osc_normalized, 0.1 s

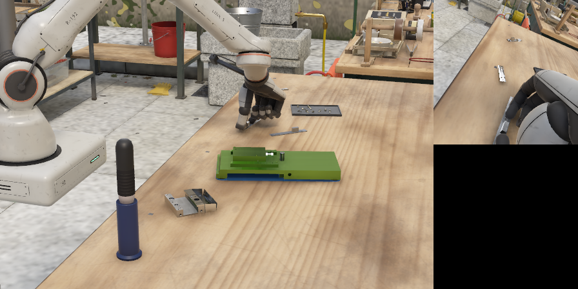R 465 515 759, -21 4 -98, 18 98 0, 16, tips 24 40 154, 24 93 156, 9 61 105, -14 57 94, -30 56 84. Base. Camera 954 -1376 1415, -28 90 -34, 96 29 0

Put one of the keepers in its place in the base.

[0.000, 0.000, 0.000, 0.000, 0.000, 0.000, 0.76, 0.003, -0.007, -0.003, 0.000, 0.000, 0.000, 0.000, 0.000, 0.000, 0.000, 0.000, 0.000, 0.000, 0.000, 0.000, 0.000, 0.000, 0.000]
